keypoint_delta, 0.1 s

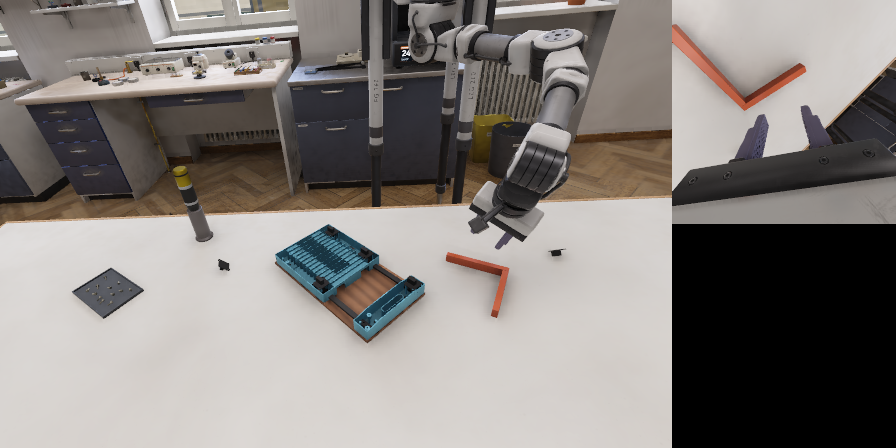R 276 475 586, -3 91 42, -72 -31 62, 46. Base. Camera 573, -5 58 81, 100 8 0

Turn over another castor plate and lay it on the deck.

R549507501510491524492498500
